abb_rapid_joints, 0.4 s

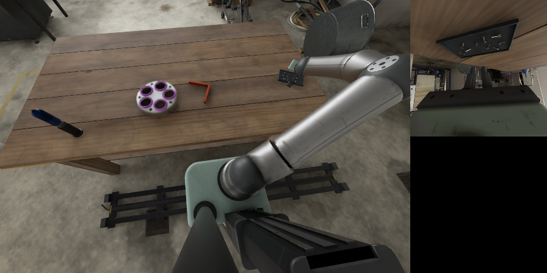R joints 70 52 42 94 54 -22 101, 593 -481 66, 61 -50 -62, 63 78 0, 12. Torso joints 405. Base. Camera -9 142 633, 40 -5 -91, -13 -99 0
MoveAbsJ [70.4,51.8,42.2,94.5,53.8,-21.9,101.2], vmax, fine, tool0;
g_MoveTo 12.4;
Set_torso [405.2];
Set_base [0.0,0.0,0.0];

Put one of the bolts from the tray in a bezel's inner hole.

MoveAbsJ [71.8,60.3,48.0,94.7,37.6,-35.7,113.2], vmax, fine, tool0;
